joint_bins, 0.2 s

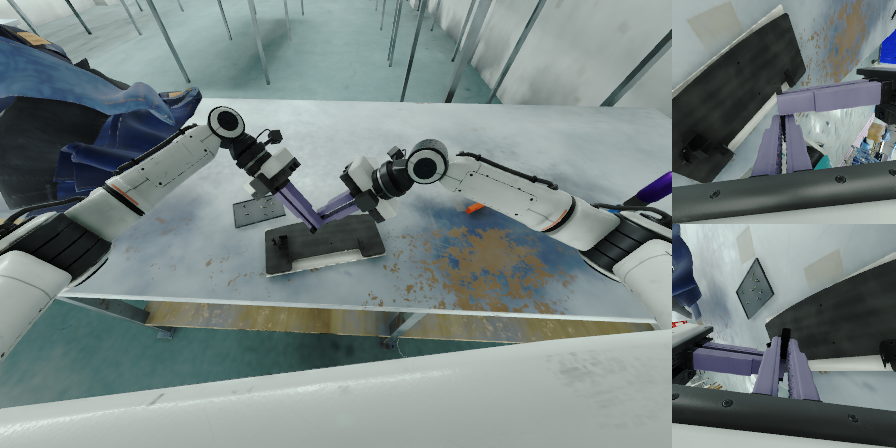R joints 54 41 -64 106 81 -54 82, 477 -12 109, 18 69 -70, -41 -59 -69, 10. L joints 64 22 -64 68 108 -90 21, 455 9 113, -41 -59 -70, -18 -70 69, 6. Torso joints 332. Base. Head -6 54. Camera 143 -8 531, 59 -6 -81, -10 -99 0

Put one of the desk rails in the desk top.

128 128 128 129 126 129 131 48 128 128 128 128 128 128 128 1 128 128 128 128 128 128
